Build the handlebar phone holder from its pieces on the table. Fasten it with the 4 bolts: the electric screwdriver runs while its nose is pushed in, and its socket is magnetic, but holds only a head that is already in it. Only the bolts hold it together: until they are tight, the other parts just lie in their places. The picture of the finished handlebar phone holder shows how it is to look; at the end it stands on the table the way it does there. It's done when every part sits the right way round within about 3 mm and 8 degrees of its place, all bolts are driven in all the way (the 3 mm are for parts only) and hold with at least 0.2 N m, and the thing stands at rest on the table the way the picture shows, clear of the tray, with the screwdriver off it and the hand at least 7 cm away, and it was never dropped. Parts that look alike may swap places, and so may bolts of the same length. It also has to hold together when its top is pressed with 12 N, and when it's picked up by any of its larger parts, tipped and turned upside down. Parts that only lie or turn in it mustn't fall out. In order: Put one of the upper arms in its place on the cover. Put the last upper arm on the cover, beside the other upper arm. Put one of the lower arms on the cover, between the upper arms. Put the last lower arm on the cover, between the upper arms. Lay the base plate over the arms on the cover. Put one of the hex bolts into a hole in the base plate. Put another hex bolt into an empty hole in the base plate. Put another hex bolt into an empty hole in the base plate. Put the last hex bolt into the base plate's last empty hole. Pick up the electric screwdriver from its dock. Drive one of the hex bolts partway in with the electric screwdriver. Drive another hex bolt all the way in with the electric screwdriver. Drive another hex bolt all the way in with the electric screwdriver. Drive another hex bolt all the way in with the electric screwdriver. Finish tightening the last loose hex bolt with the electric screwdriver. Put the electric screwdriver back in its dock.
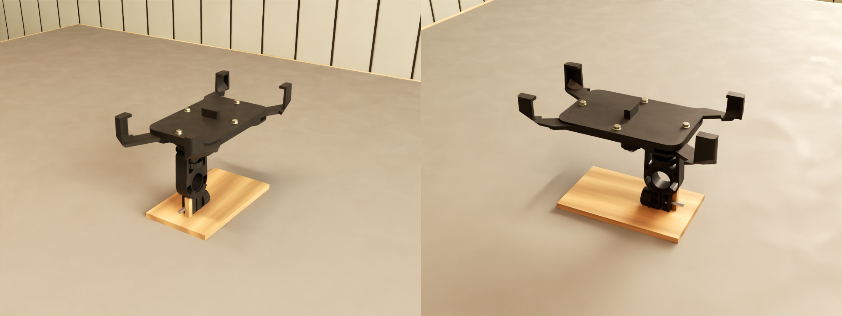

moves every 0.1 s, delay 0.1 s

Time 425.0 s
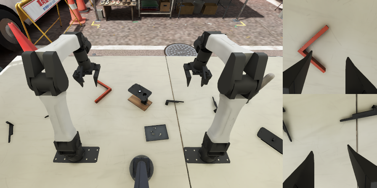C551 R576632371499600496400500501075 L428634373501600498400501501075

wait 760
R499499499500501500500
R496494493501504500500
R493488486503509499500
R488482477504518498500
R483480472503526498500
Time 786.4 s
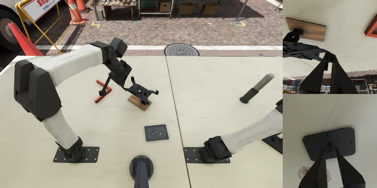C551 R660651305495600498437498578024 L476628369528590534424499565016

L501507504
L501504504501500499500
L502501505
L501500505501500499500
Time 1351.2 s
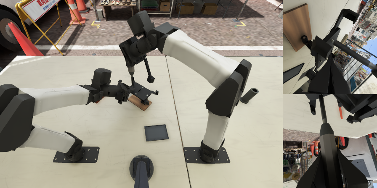C551 R488599376447568550430498429030 L494627364588540524532410531000

R494479503506499507500
R495480504505500506500
R493481505
R495482509
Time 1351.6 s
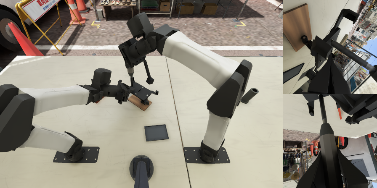C551 R488599375447568550430498429030 L494627364588540524532410531000

R495482509505500505500
R497481509
R498480508506500506500
R498480506
R495482504
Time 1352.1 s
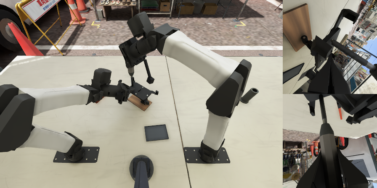C551 R488599376447568550430498429030 L494627364588540524532410531000

R493483503505499505500
R493484504
hold
hold
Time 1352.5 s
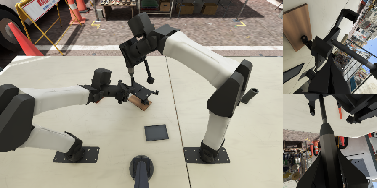C551 R488600376446568550430497429030 L494627364588540524532410531000

hold
R493484505
hold
hold
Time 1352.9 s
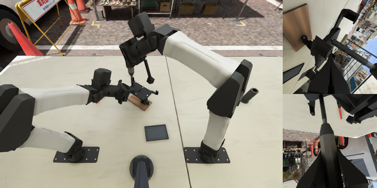C551 R488600376446568550430497429030 L494627364588540524532410531000

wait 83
R494487504504500504500 L500502500
R496490504504500503500 L499503501
R496494503503499502500 L498504501
R497500500501499500500 L497505500500499501500
R500509498499499498500 L497507500
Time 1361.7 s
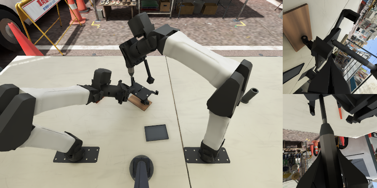C551 R488600376446568550430498428030 L493628364588540524532410531000

R505519494496500494500 L496510499498499502500
R510532490492500490500 L495518494494499503500
R516545485487500487500 L492530489489498506500
R522558479483500483500 L488542484484497509500
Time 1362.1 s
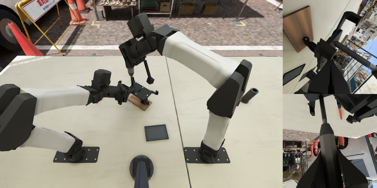C551 R488601376447569550430499429030 L493629364588541525532411531000

R526567472480499479500 L483553480480496511500
R529569471479499477500 L480559476477496513500
R531573470477500476500 L478565473475496514500
R531573470 L478565472474496514500
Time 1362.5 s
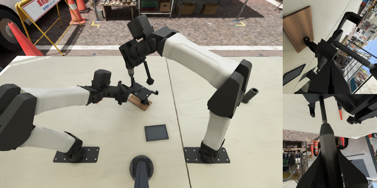C551 R488602375448569550430499428030 L492629364588541525533411532000

R530573470
hold
R530574471 L478565473475495515500
R530574470
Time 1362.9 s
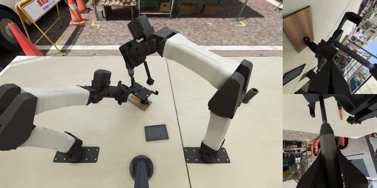C551 R488602375448569550430499429030 L493630364588541524533411532000

hold
R529574470
hold
hold
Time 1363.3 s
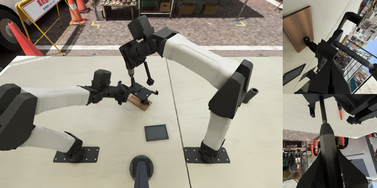C551 R488602375448569550430499429030 L493630364588541524533411532000

hold
hold
hold
hold
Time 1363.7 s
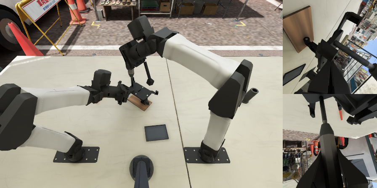C551 R488603375448569550430499428030 L493630364588541524533411532000

R530573470
hold
hold
R530573470476501476500
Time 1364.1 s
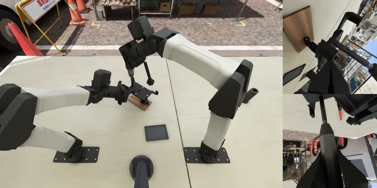C551 R488603375447569550431500428030 L493630364588541524533411532000

R530573471
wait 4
R529572472477501477500
R527566476478501479500
R522559480481501482500
R517545486485500487500
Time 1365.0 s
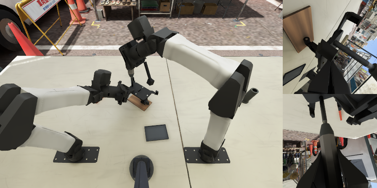C551 R488602376447569550431499428030 L493630364588541524533411532000

R511531492490500491500
R505515497495499496500
R499501502499499500500
R496488504502499503500
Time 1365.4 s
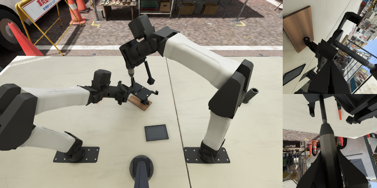C551 R488601376445568550432498427030 L493630364588541525533411532000

R494479506505498505500
R494474506
R494471506505499505500
R495468506
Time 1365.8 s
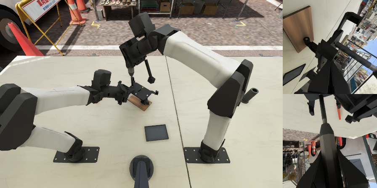C551 R488599376445568548432497426030 L493630364588541524533411532000

R497465505
R495465506
R494469507
R494474508
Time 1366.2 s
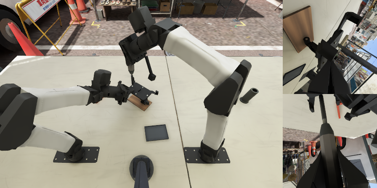C551 R488595376445568548432497426030 L493630364588541524533411532000

hold
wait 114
R496480507506500506500 L478563473
R502479512506503506500 L480559475476496513500
R511478519506506506500 L482552479479496512500
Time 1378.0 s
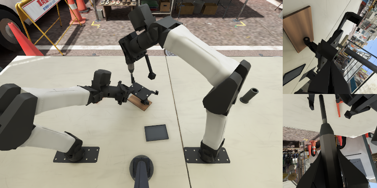C551 R489594376445568549432497427030 L493630364588541524533411532000

R524479528506510506500 L488543483483497510500
R534479535507514505500 L490532490488497507500
R540478537507516505500 L493519496492498504500
R543476537508517505500 L496506499497499502500
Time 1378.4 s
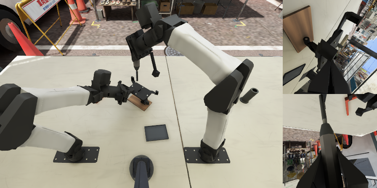C551 R497595384451569554424497435030 L493629364588540524532411531000

R546476536508517505500 L496496499499499501500
R550476535508517505500 L494486499500499500500
R552476532508517504500 L490479498
R555475529508518504500 L486475498500498500500
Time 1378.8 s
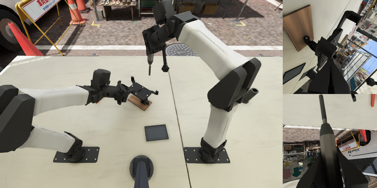C551 R518596397466569564411498455030 L491626364588540525532411532000

R556475527509518504500 L480478497495494501500
R558477526509518503500 L474484496489489501500
R558478523509517502500 L467491496482482501500
R558477520509517502500 L463497496477477501540
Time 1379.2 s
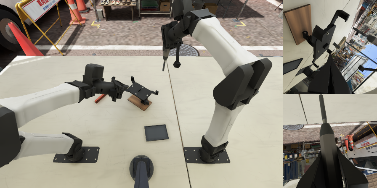C551 R540595404483569570403499477030 L483620362585544529529414543000

R560477515509518502500 L462500497475475501500
R561477512509518502500 L463501498476474501500
R563477510509518501500 L464503498476473500500
R563477509509518501500 L465503496477472500500
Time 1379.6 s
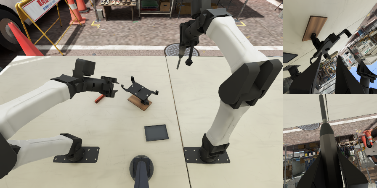C551 R560596407497569572400499497030 L471620361574555538514431571040

R561477505509518500500 L466503494478472500500
R560477501509518500500 L467503493478471500500
R560478498509518499500 L467503492479471499500
R561479496509518499500 L468503490479470499500
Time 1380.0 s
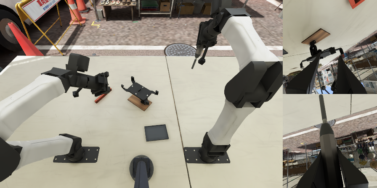C551 R586595407516569570403499522030 L456622359557569544480459589040

R560478493509518499500 L469501488480469500500
R559477491509518498500 L470499487481469500500
R558476488509518497500 L471497488483468500500
R557476485508518497500 L472496488483468500500
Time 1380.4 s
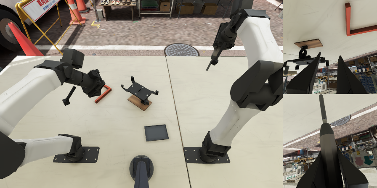C551 R608595402532569565410500544030 L445623354539581544445482582040

R558476482508518497500 L473495488484467500500
R558475479509518497500 L474495488485467500500
R558475476509519496500 L475496488486467500500
R557476473508519495500 L477496490486467501500
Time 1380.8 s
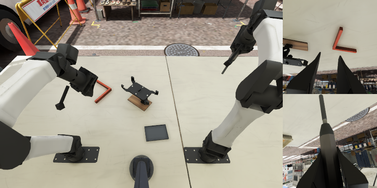C551 R628595393546569556423500563030 L435621350521590539415497553040

R554477469508518495500 L478498493487467502500
R552478467508518495500 L480499496489469502500
R551479466507519494500 L485500499492476502500
R548480469507518494500 L490500502495484501500
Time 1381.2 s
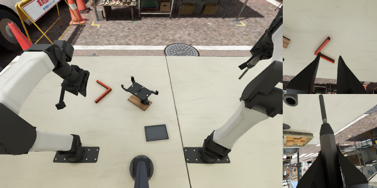C551 R647595380558569543440501580030 L427621347505595530401500515040

R541482474507515494500 L495500502497491501500
R533485481507511494500
R523489490507507494500
R515493497507504494500
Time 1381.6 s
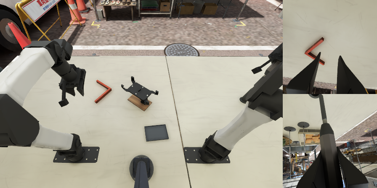C551 R659596369565568533454501589030 L425621348501596527400500505040

R510497501
R507500504507502493500
R506506505
R508510504
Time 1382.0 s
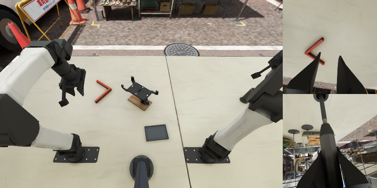C551 R661603368566568532456501590030 L425621348501596527400500505040

R509513504
R508510506
R507503506
R507494506
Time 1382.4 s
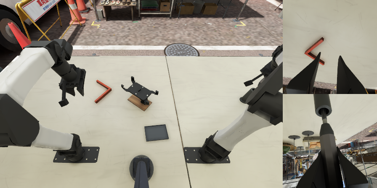C551 R661617367566568531456501590030 L425621348501596527400500505040

R509486506
hold
hold
hold
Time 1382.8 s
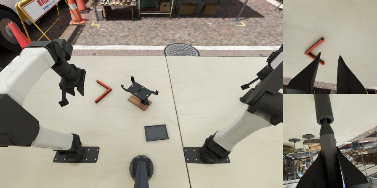C551 R661620367566568531456502590030 L425621348501596527400500505040

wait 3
R508478507
R507479508506500493500
R506481508
R505483509507500493500
R504486509507499494500
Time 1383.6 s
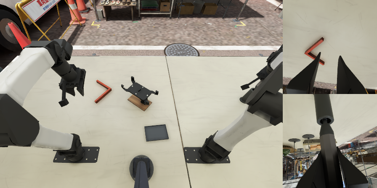C551 R661620367566568531456502590030 L425621348501596527400500505040

R506488509
R506489508506500494500
R504494507505500495500
R503498504503500497500
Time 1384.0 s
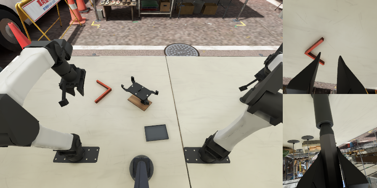C551 R660624368566568532455501589030 L425621348501596527400500505040

R501499503502499499500
R499500502501499500500
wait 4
R499500502
R499500502500499500530
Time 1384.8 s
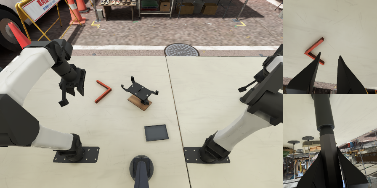C551 R660625368566568532455501590030 L425621348501596527400500505040

hold
hold
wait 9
R498498501
R496495499
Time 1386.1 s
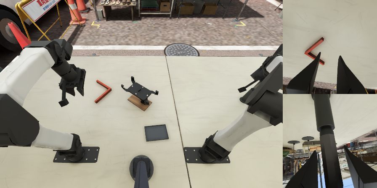C551 R660625368566568532455502589060 L425621348501596527400500505040

R492492497500500499500
R487486495
R483483493
R482481491
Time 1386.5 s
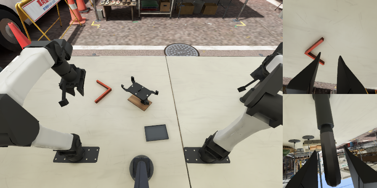C551 R657622367567567532455502589060 L425621348501596527400500505040

R483483491
R486488492
R490493495
R494496497
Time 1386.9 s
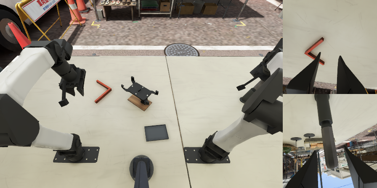C551 R652616364567567532455502589060 L425621348501596527400500505040

hold
hold
hold
hold
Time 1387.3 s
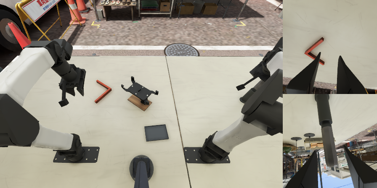C551 R651616364567567532455502589060 L425621348501596527400500505040

hold
hold
hold
hold
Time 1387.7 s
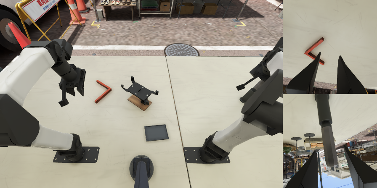C551 R651616364567567532455502589060 L425621348501596527400500505040

hold
hold
hold
hold
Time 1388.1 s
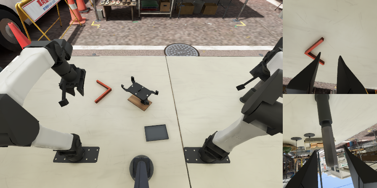C551 R651616364567567532455502589060 L425621348501596527400500505040

done
